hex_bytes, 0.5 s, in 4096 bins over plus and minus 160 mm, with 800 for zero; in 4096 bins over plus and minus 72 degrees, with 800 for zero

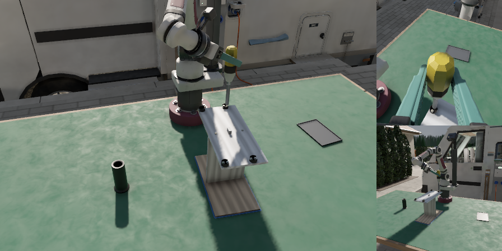R 128 389 870, 68 52 51, 59 1 -80, 33. Camera 745, 0 58 81, 100 0 0

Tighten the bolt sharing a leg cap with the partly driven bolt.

7D07C479B800800800FFF
